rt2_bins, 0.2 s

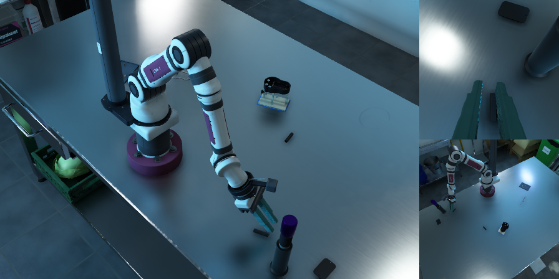R 36 -437 58, 27 -46 -84, -93 -34 -11, 17. Camera -563 -808 1102, 48 49 -73, 72 -70 1

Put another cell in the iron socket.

0 128 124 118 128 128 126 200
